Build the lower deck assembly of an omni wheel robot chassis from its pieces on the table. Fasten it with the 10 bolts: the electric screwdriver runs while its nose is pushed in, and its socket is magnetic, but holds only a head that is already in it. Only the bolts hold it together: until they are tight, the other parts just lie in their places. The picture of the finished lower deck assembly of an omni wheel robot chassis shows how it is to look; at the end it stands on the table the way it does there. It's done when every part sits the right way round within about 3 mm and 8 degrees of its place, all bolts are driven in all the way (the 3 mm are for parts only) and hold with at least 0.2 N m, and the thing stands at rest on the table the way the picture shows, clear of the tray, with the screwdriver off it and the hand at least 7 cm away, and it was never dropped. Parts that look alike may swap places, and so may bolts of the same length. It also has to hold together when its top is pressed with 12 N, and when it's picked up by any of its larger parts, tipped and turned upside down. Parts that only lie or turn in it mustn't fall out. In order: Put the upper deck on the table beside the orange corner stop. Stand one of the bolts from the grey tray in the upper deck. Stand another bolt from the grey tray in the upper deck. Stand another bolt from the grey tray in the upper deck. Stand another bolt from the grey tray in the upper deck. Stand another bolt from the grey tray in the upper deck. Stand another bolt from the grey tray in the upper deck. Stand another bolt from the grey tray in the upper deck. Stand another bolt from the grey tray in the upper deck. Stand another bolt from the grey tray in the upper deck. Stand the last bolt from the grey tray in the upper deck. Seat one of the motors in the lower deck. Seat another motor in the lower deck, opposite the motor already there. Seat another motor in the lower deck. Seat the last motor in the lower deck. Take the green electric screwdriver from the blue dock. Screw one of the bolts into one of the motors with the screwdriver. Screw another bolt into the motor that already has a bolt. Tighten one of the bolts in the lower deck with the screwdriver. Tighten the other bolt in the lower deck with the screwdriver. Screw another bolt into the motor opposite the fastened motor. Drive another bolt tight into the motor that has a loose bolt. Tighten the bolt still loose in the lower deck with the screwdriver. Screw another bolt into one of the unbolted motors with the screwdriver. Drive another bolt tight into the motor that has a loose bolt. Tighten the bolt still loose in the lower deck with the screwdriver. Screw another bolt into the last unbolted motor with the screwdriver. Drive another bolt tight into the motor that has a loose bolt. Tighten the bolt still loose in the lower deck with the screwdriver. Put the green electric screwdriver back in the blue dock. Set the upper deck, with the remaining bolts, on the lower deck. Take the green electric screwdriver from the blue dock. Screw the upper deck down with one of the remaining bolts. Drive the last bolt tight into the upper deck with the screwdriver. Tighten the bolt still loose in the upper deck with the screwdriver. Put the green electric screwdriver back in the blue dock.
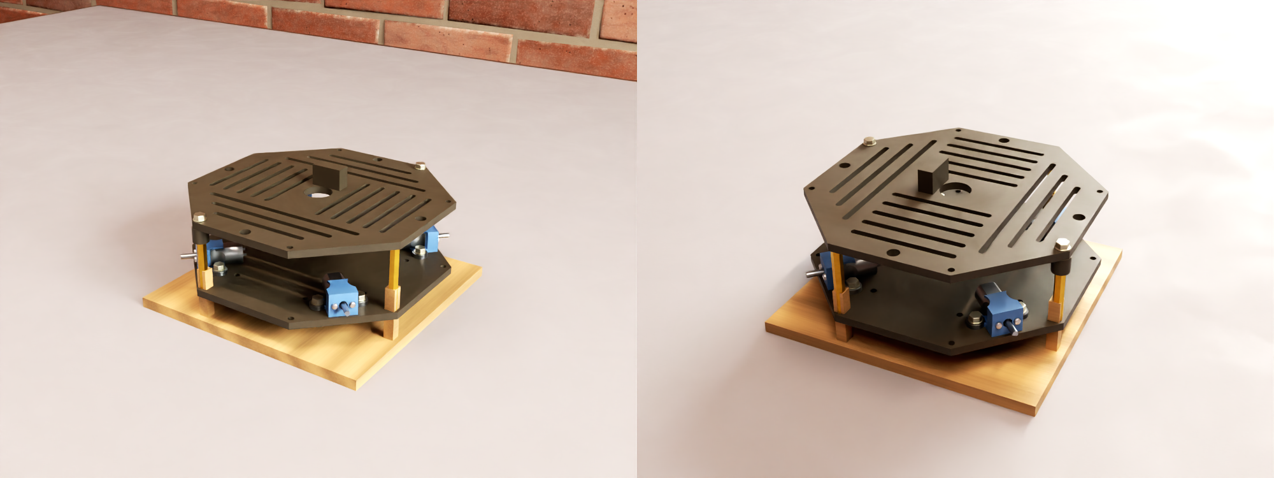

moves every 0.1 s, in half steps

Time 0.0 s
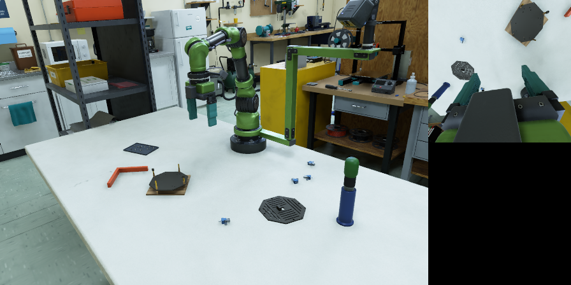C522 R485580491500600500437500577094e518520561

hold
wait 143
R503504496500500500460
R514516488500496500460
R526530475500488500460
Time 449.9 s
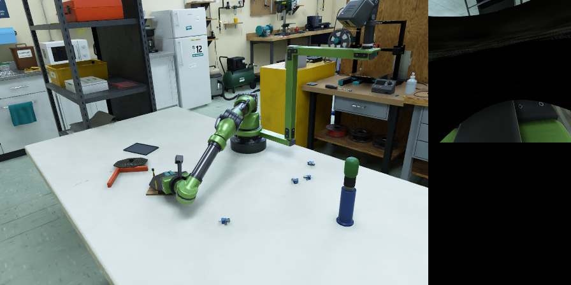C522 R447635506459519589409500459006e509588512

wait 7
R500500500500500500514
hold
hold
hold
hold
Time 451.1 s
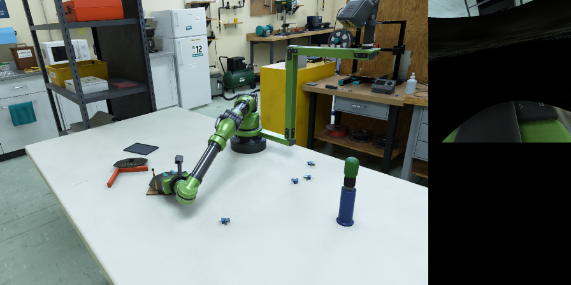C522 R447635506459519589409500458020e509588512

hold
hold
hold
hold
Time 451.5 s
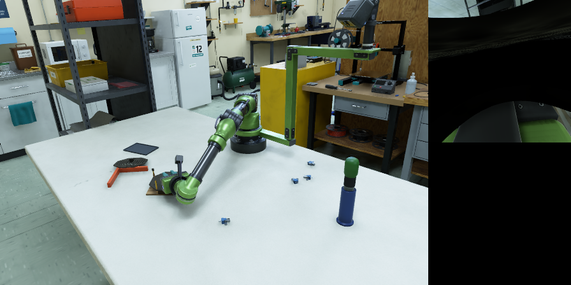C522 R447635506459519589409500458020e509588512

hold
hold
hold
hold
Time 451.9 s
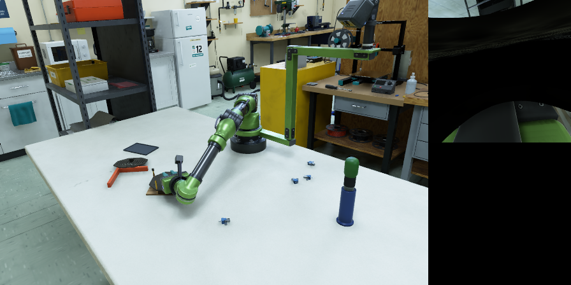C522 R447635506459519589409500458020e509588512

R500500500496500497500
R500500498479500489500
R501500496460500480500
R501498496449500477500
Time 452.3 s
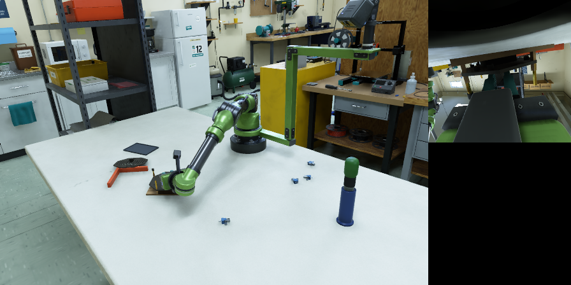C522 R447635506461535585409501458020e507578514

R503500496447502476500
R505500495447502476500
R505500493447500474500
R503498492447500474500e475416561
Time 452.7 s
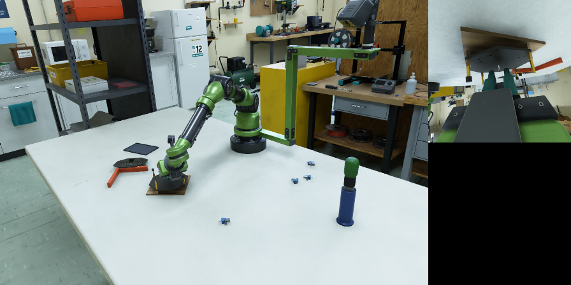C522 R448635505471571564409500459020e501555525

R501498494449500475500
R501500496449500477500
R501500496447500476500
R503498496447500474500
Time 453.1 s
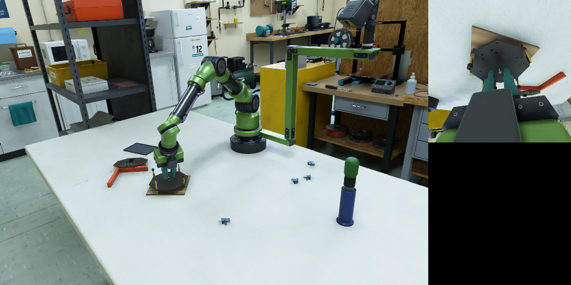C522 R448635504484592536409500459020e495541540

R503498496449498475500
R503500496451500477500
R503500494458500480500
R501498496475500488500
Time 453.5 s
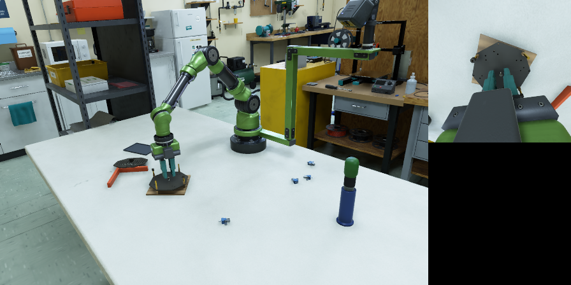C522 R449635503502600496409500458020e489534555

hold
hold
hold
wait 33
R500504500
